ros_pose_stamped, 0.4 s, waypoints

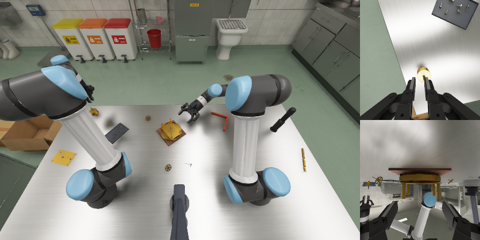R 508 -37 84, -57 75 -35, -80 -61 0, 85. L 624 615 159, -4 -9 -100, -97 26 1, 18. Camera -86 -1 856, 60 -1 -80, -2 -100 0
right_pose: {position: {x: 0.5084, y: -0.0371, z: 0.0839}, orientation: {x: -0.735, y: 0.363, z: 0.512, w: 0.256}}
right_gripper: {position: 0.0850}
left_pose: {position: {x: 0.6238, y: 0.6145, z: 0.1593}, orientation: {x: 0.608, y: -0.793, z: 0.023, w: 0.041}}
left_gripper: {position: 0.0183}

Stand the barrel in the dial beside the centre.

right_pose: {position: {x: 0.5083, y: -0.0367, z: 0.0840}, orientation: {x: -0.736, y: 0.363, z: 0.512, w: 0.255}}
left_pose: {position: {x: 0.6164, y: 0.6518, z: 0.1476}, orientation: {x: 0.635, y: -0.773, z: 0.003, w: 0.002}}
